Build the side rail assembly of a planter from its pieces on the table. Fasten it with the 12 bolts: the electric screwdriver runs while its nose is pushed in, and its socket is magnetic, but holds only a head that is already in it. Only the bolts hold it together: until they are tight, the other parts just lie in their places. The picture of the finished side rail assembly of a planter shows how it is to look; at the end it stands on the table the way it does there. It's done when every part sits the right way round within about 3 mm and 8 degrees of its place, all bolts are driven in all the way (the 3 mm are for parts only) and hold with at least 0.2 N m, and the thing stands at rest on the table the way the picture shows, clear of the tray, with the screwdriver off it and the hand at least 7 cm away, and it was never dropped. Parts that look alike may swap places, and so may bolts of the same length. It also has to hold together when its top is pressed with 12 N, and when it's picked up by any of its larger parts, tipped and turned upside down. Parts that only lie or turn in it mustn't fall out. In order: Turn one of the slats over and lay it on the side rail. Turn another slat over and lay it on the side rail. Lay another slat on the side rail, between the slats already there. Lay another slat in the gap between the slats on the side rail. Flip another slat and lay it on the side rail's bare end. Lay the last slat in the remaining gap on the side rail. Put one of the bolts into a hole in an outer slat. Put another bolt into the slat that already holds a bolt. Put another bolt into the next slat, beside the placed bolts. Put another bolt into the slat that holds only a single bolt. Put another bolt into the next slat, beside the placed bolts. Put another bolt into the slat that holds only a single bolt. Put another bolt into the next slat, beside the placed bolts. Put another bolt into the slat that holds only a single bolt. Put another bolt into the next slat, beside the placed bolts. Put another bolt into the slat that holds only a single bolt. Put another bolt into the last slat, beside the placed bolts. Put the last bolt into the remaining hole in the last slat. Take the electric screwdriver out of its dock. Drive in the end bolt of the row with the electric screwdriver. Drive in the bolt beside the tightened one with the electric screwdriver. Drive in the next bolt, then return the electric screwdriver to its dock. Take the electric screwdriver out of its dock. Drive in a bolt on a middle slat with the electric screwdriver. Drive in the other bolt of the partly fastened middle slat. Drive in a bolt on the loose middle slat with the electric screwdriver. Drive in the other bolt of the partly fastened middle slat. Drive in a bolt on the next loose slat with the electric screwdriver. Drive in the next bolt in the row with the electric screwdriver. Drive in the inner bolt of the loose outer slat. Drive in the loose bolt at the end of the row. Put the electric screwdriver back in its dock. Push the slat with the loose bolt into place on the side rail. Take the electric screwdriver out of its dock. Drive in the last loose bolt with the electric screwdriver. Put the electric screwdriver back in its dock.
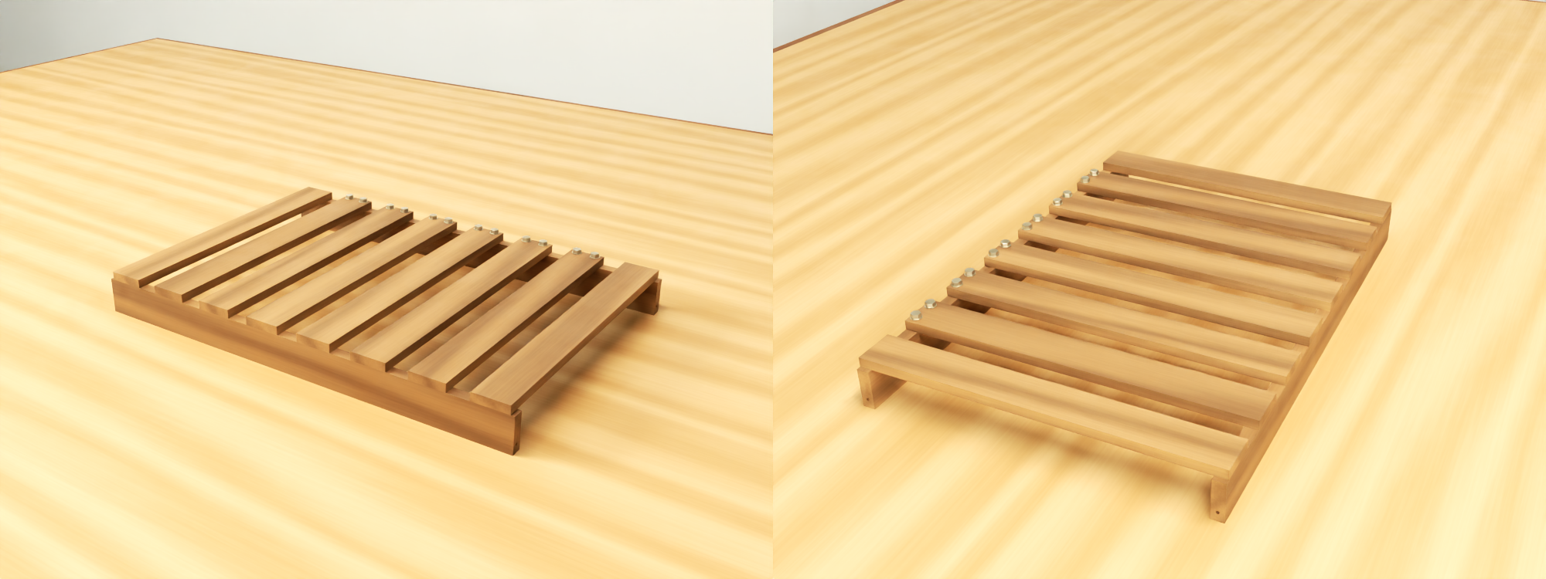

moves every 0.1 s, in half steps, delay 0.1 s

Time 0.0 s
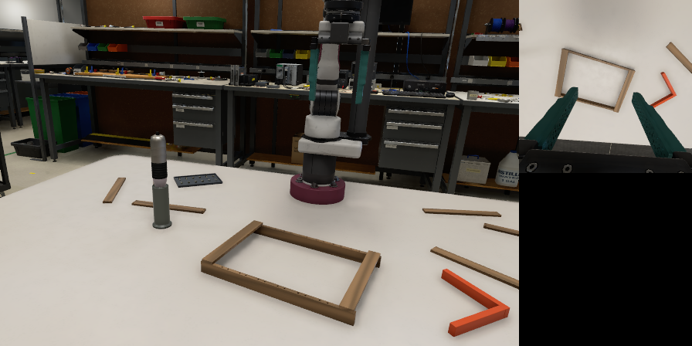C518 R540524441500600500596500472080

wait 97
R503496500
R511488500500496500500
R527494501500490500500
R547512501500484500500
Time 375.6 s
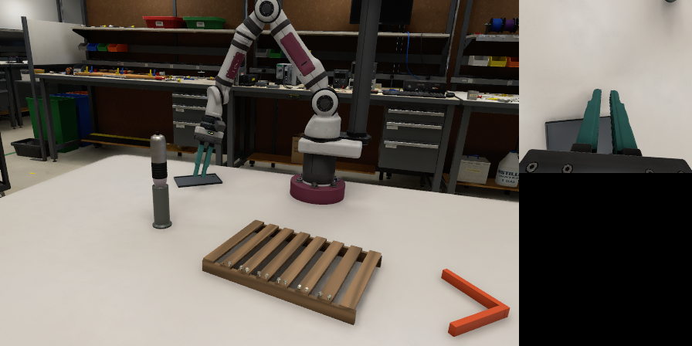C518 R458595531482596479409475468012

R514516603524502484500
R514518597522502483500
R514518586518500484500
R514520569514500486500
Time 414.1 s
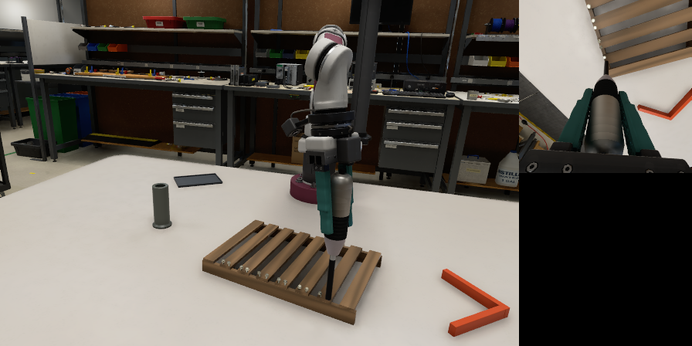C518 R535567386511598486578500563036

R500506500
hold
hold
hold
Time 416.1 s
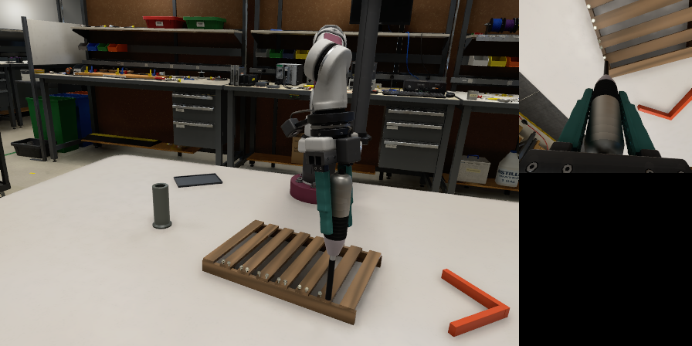C518 R535567386512598485578500563036

hold
hold
hold
hold
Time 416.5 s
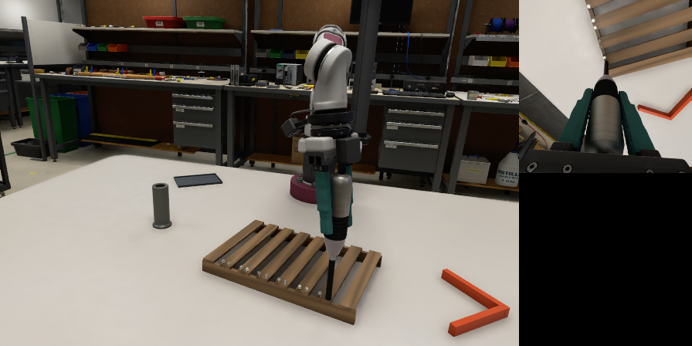C518 R535567386512598485578500563036

hold
hold
hold
hold
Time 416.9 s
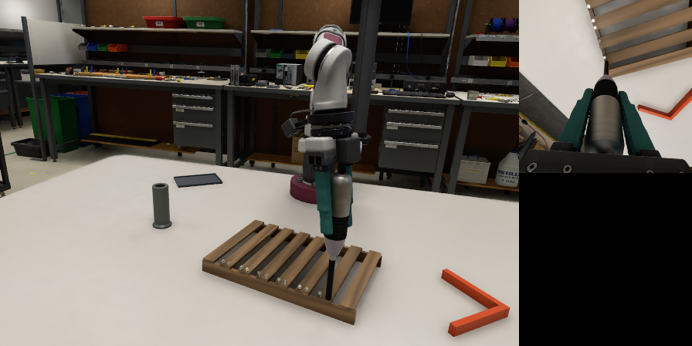C518 R535567386512598485578500563036

hold
hold
hold
hold
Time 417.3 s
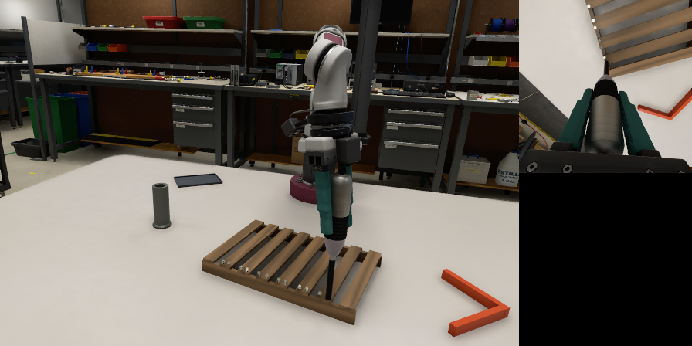C518 R535567386512598485578500563036

hold
hold
hold
hold
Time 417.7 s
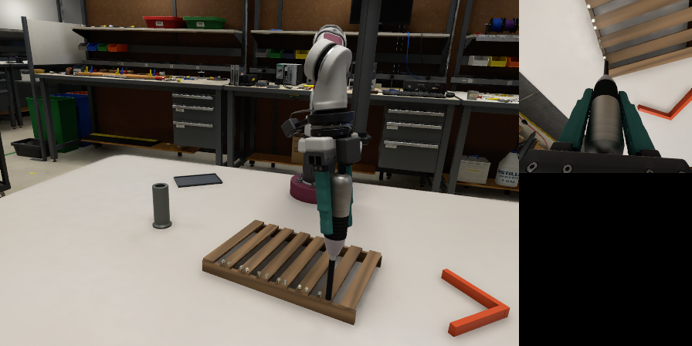C518 R535567386512598485578500563036

hold
hold
hold
hold
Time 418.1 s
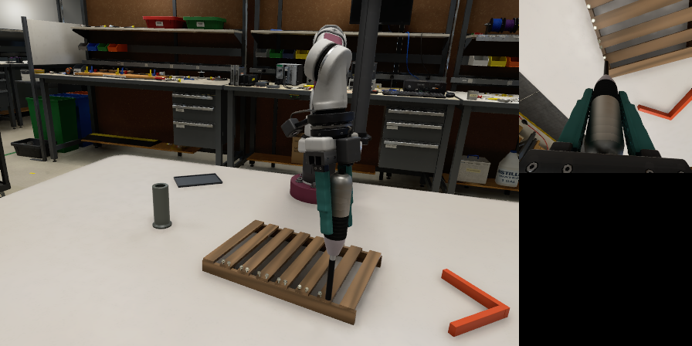C518 R535567386512598485578500563036

hold
hold
hold
hold
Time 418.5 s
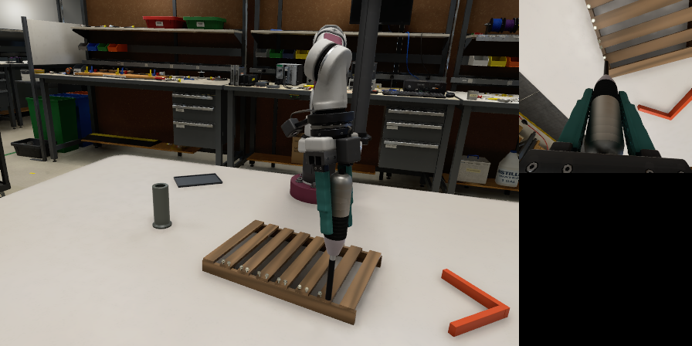C518 R535567386512598485578500563036

hold
hold
hold
hold
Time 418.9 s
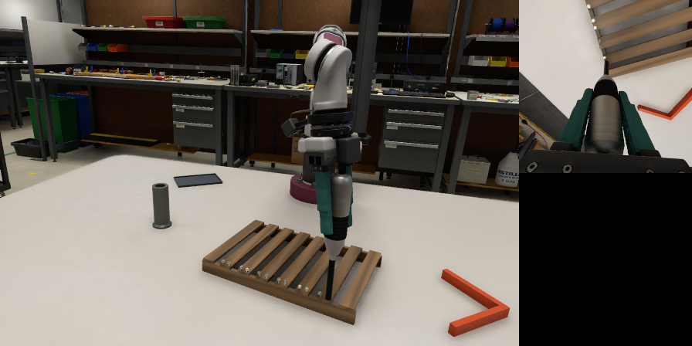C518 R535567386512598485578500563036

hold
hold
R500500500
R501494501
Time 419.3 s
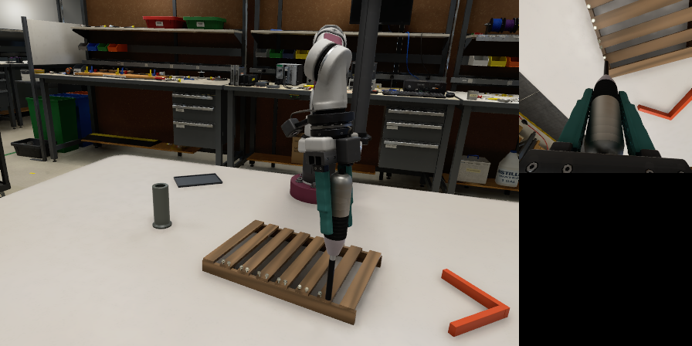C518 R535567386512598485578500563036

R509494506496500507500
R517498511490500516500
R521498515486500520500
R526500519485500521500
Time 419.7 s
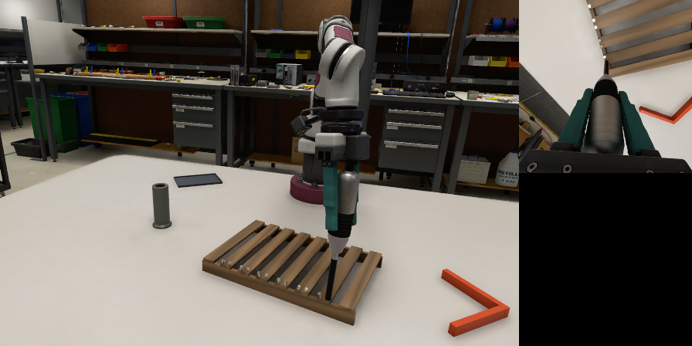C518 R539567388499597476577516562036

R526502519486500520500
R523502519489500520500
R519500515492500517500
R514500511495500511500
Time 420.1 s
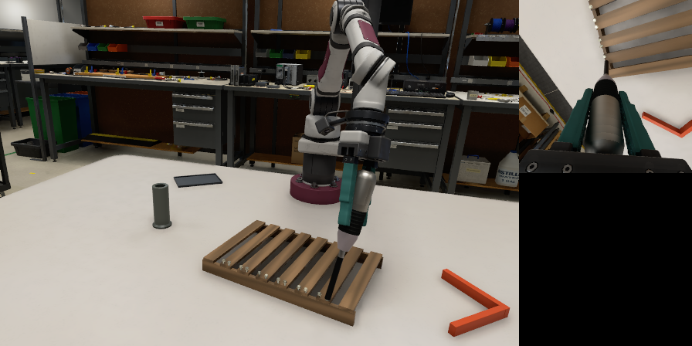C518 R543568391486594467574532560036

R507494504
R500486497503500497500
R489480492508500489500
R477476486514500480500
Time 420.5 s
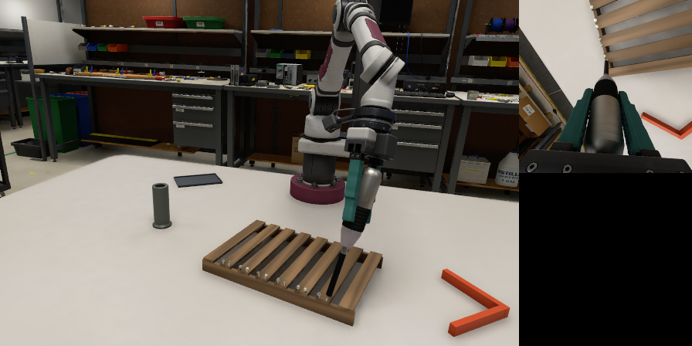C518 R543566391488595470574529560036

R471480483514502477500
R470490485512502479500
R472496486512502481500
R474500489511502483500
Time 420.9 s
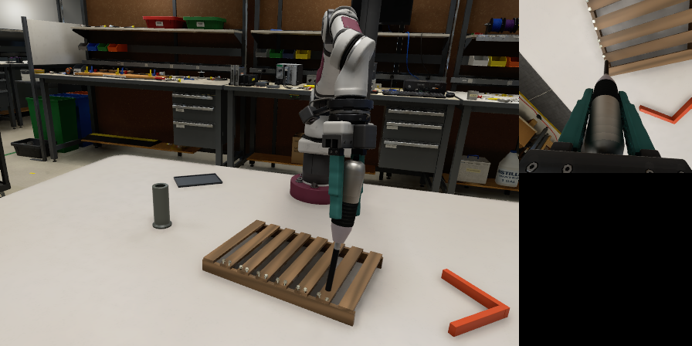C518 R537563388504598481578509562036

R479502490507500487500
R484502493506500491500
R491502494
R497500497
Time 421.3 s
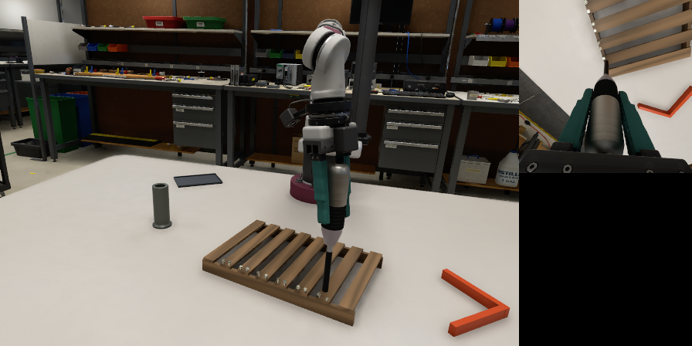C518 R533564386511598486579500562036

R500498500499500499500
hold
hold
hold
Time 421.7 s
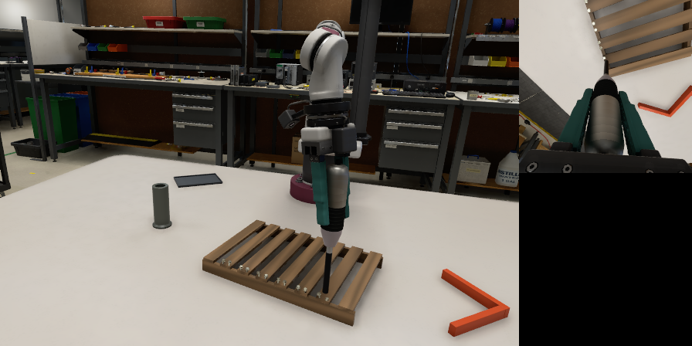C518 R533564386512598485579500562036

hold
hold
hold
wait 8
R493498502
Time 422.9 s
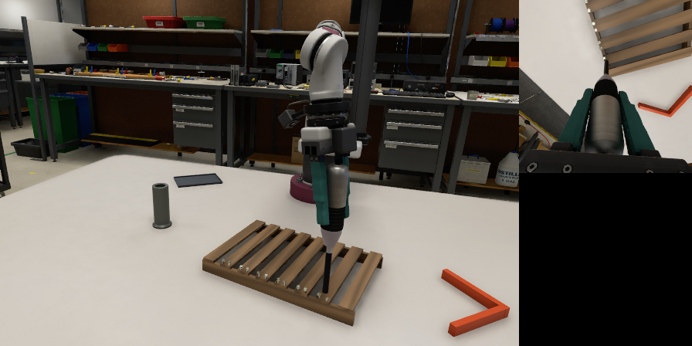C518 R533564386512598485579500562036

R487498504
R487498504
R492500503
hold
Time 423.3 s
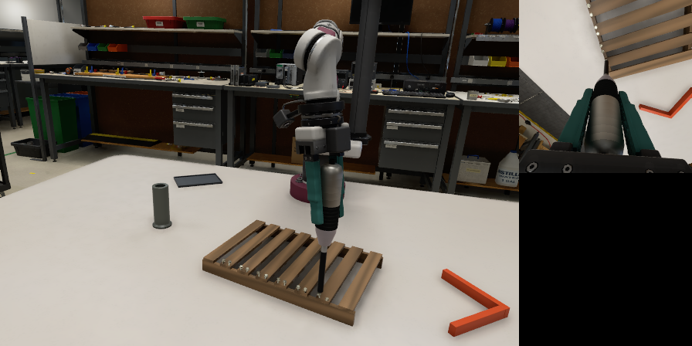C518 R531564387512598485579500562036

R500502500
R500502500
R500502500
R500502500
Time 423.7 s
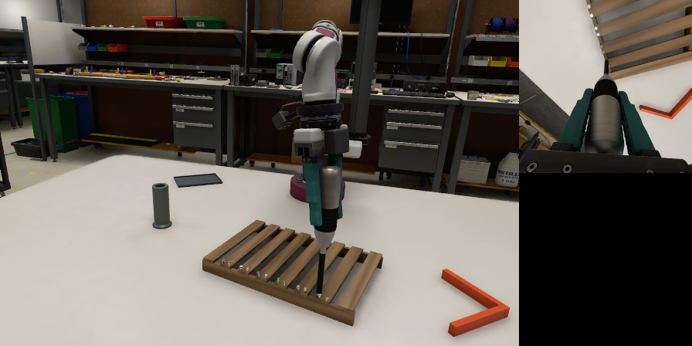C518 R531565387512598485579500562036

hold
hold
hold
hold
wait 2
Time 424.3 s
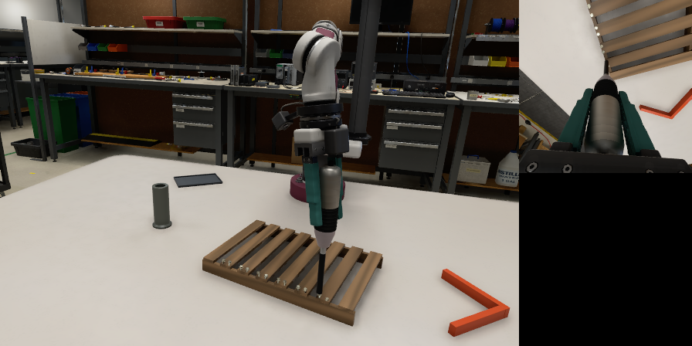C518 R531565387512598485579500562036

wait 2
R500502500
hold
R503504500
R503506500
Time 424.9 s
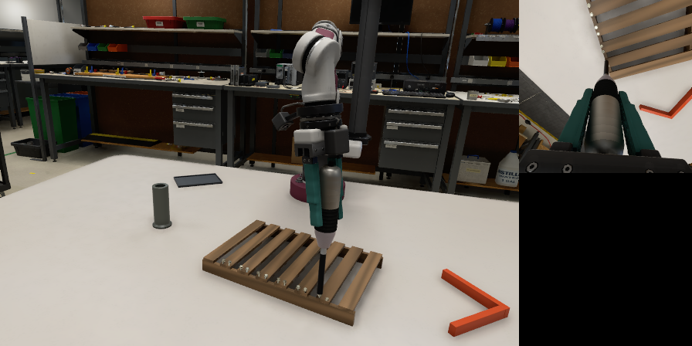C518 R531565387512598485579500562036

R501508501501500501500
R500508500
R500508500
R500508500
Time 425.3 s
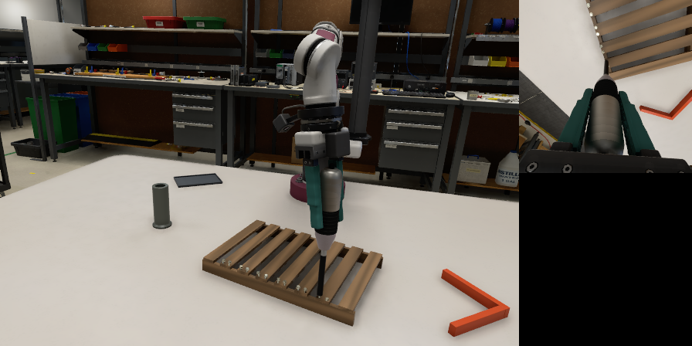C518 R531566387512598485579500562036

hold
hold
hold
hold
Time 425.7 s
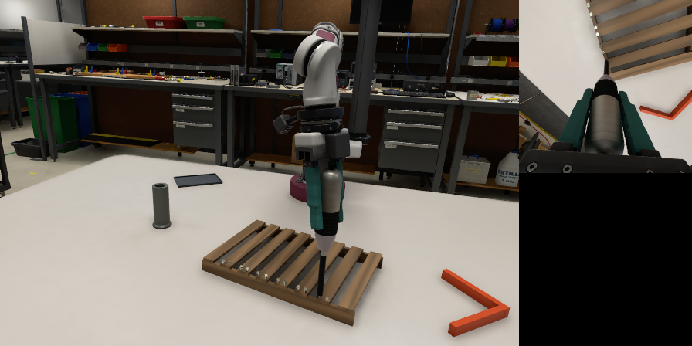C518 R531566387512598485579500562036

R500506500
hold
R500506500
hold
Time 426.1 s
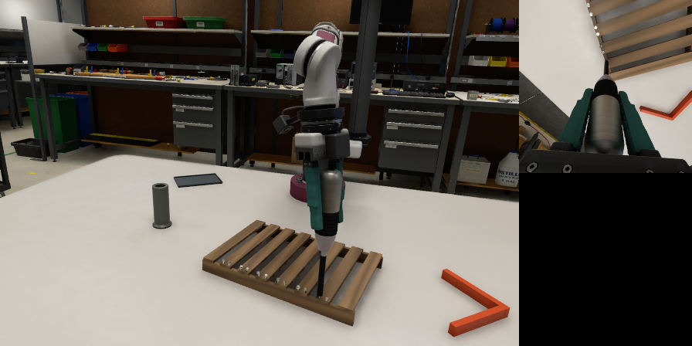C518 R531566387512598485579500562036

R500506500
hold
R501506501
hold
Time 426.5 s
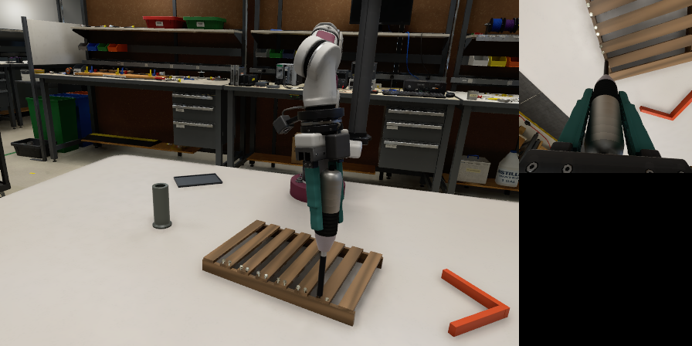C518 R531566387512598485579500562036

R500506500
hold
hold
hold
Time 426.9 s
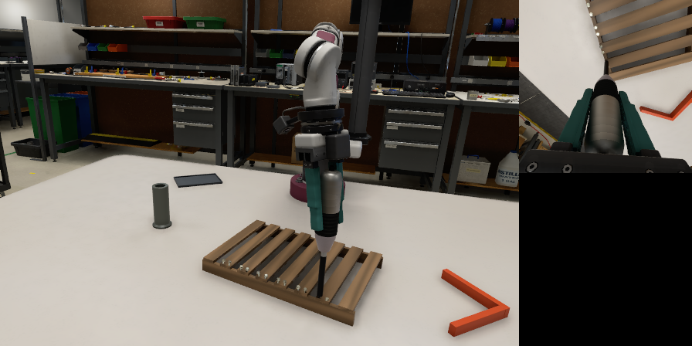C518 R531567387512598485579500562036

hold
R499506501
R499508501
hold
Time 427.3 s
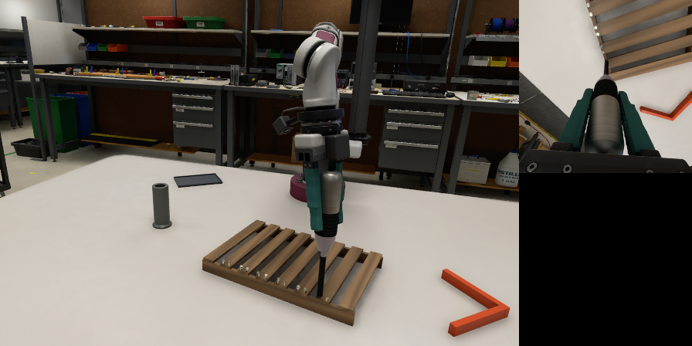C518 R531567387512598485579500562036

hold
hold
R500506500
hold
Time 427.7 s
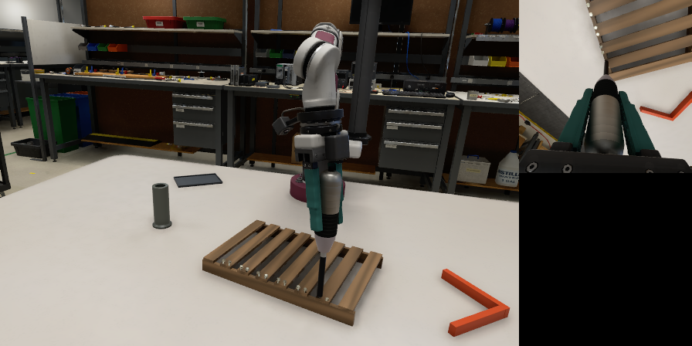C518 R531567387512598485579500562036

hold
hold
hold
hold
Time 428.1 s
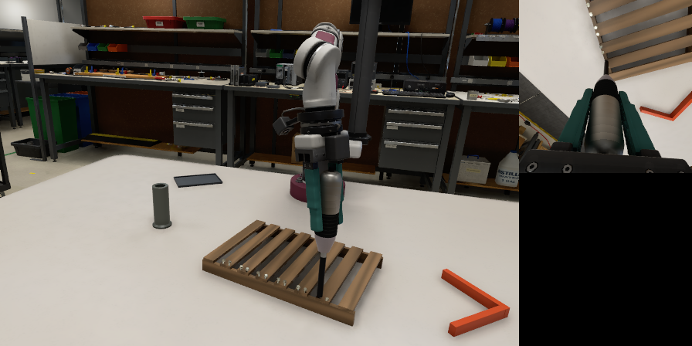C518 R531567387512598485579500562036

R499508501
hold
R500506500
hold
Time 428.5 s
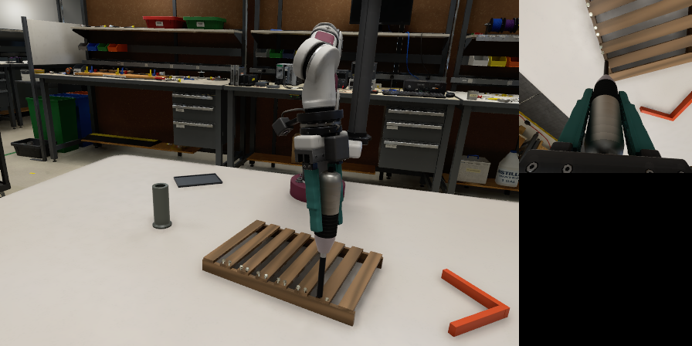C518 R531567387512598485579500562036

hold
R499506501
hold
hold
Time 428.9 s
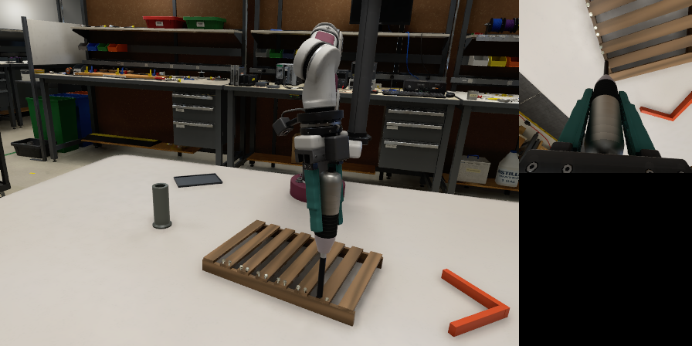C518 R531567387512598485579500562036

hold
hold
hold
R501506501
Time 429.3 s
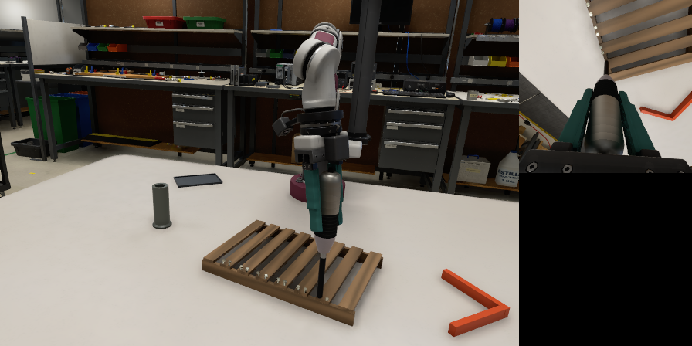C518 R531567387512598485579500562036

hold
R500506503
R499506501
R499506501
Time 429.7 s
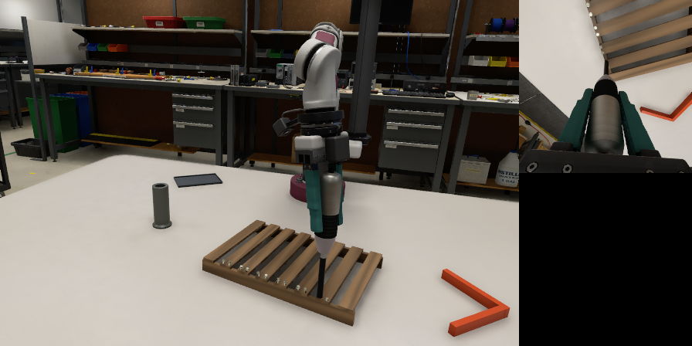C518 R531567387512598485579500562036

hold
hold
hold
hold
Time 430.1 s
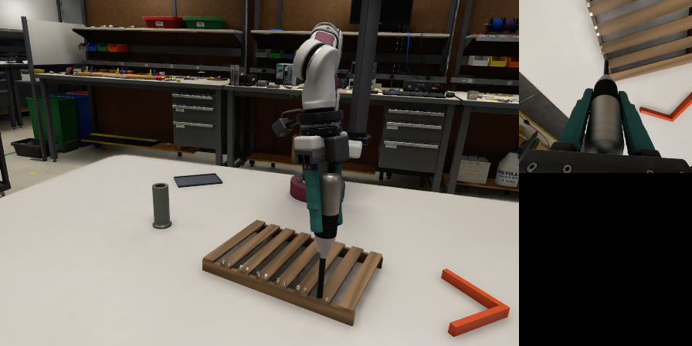C518 R531567387512598485579500562036

hold
hold
hold
hold
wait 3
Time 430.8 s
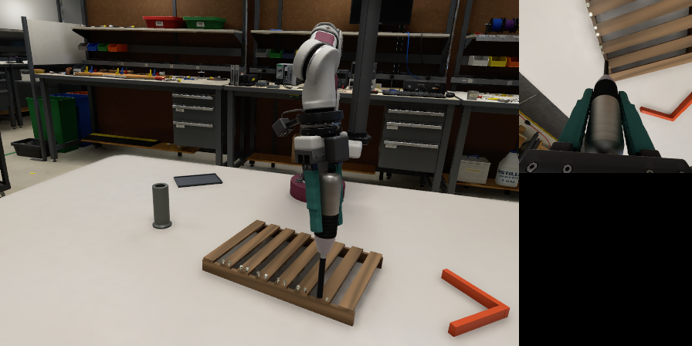C518 R531567387512598485579500562036

hold
R499500501
R500494503500500500500
R506494506496500507500
R516496510492500514500
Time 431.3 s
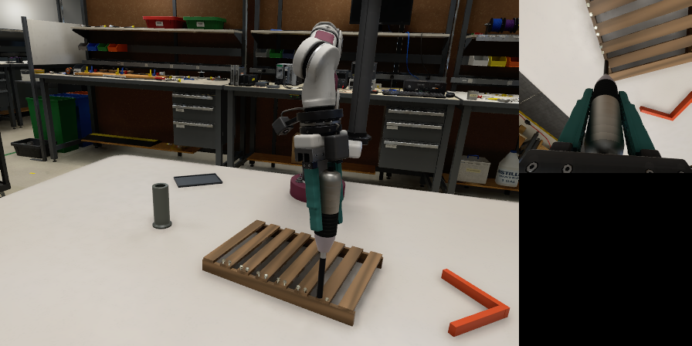C518 R531567387512598484579501562036

R520498517489500520500
R524502521488500521500
R524502524488500521500
R526504522490500519500
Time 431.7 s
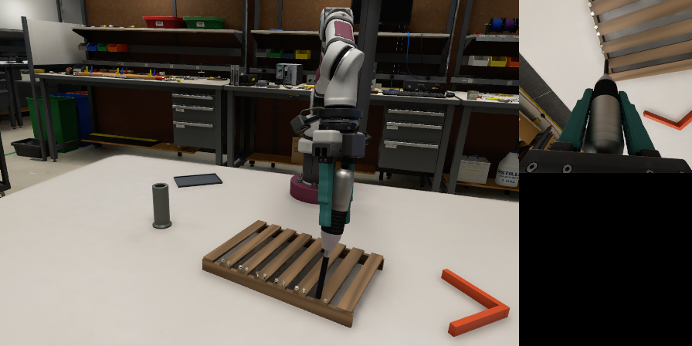C518 R536567390495596472577522560036

R521502518493500516500
R516500512495500511500
R510494507
R503488500
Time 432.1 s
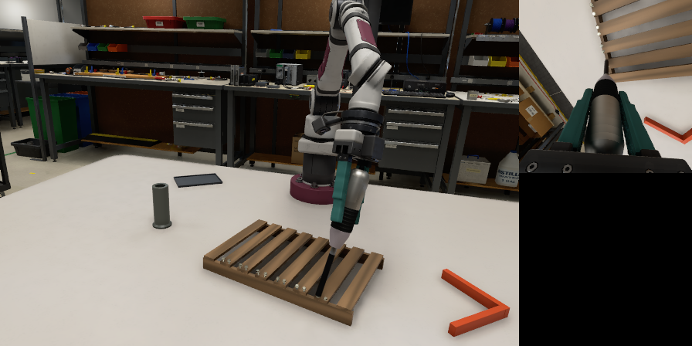C518 R540568394485593466574533558036

R490480490506502491500
R476474482511502483500
R467478479511504480500
R466488481512504479500
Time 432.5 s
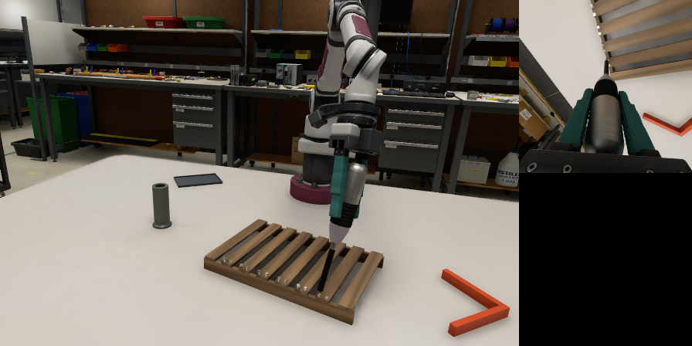C518 R536564391495597474578519559036

R464494485511502480500
R463498489511502483500
R469500492508504486500
R476502493504502490500
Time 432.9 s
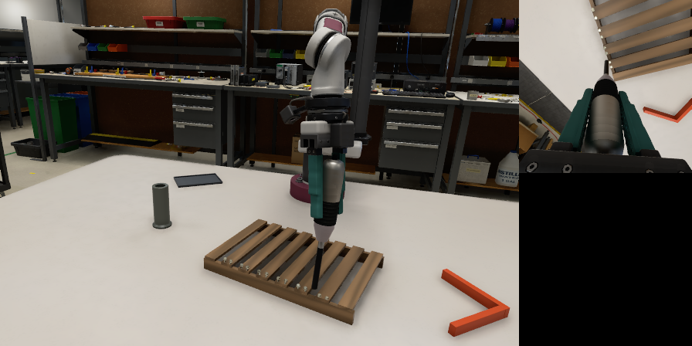C518 R529563389507598483581504559036

R486502495503502494500
hold
hold
hold
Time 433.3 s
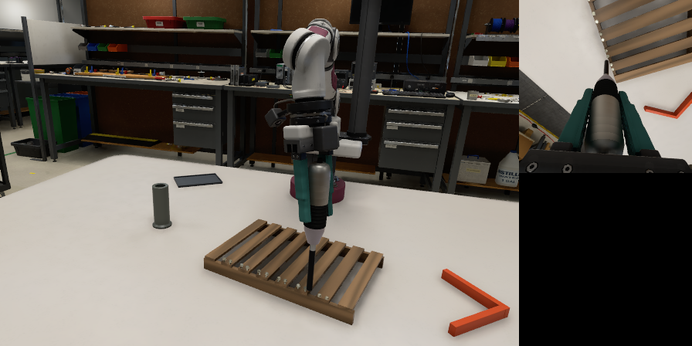C518 R527564388511598484582500557036

hold
hold
hold
hold
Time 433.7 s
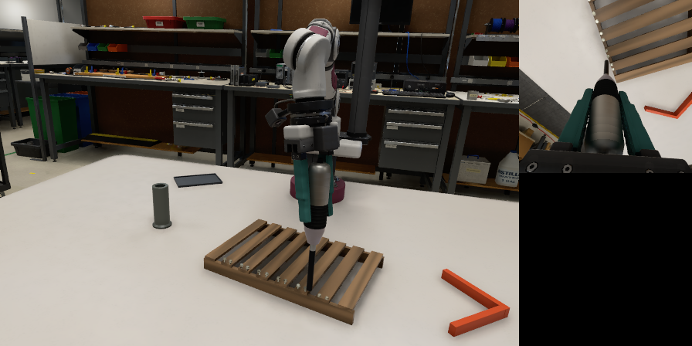C518 R527564388511598484582500557036

hold
hold
hold
R499498504
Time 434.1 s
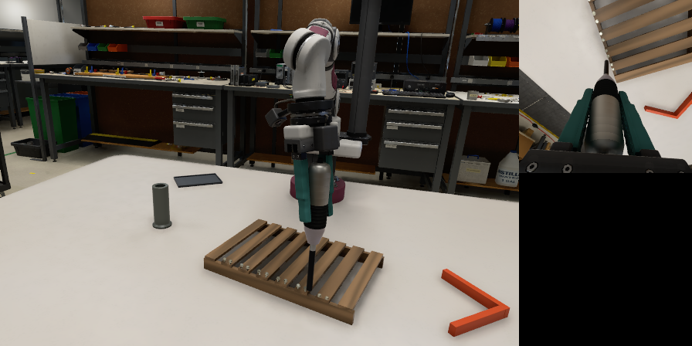C518 R527564388511598484582500557036

R496498510
R496498516
R495498514
R496500510
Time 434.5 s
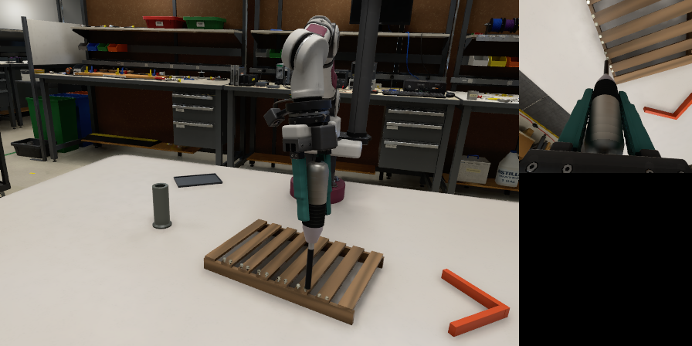C518 R526564390511598484582500557036

R499500504
R499502501
R500504500
R500504500
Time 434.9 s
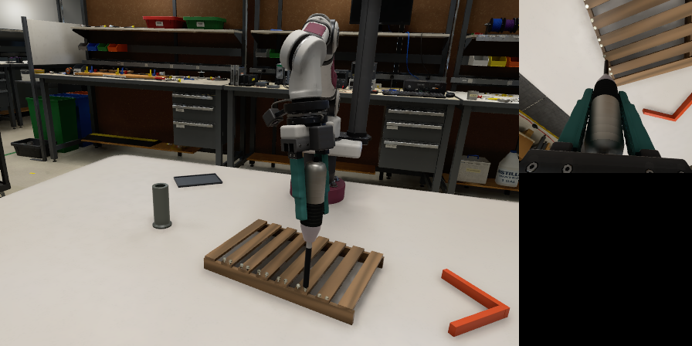C518 R526565391511598484582500557036

R500502500
hold
hold
hold
hold
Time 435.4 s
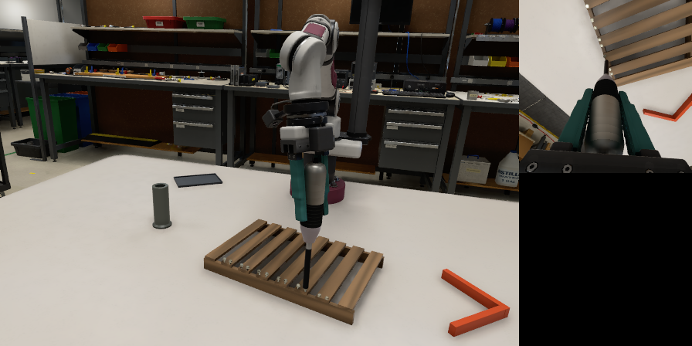C518 R526565391511598484582500557036

hold
hold
hold
hold
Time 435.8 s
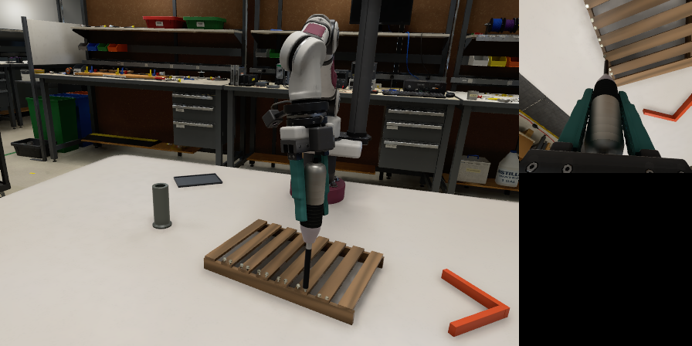C518 R526565391511598484582500557036

hold
R500502503
hold
hold
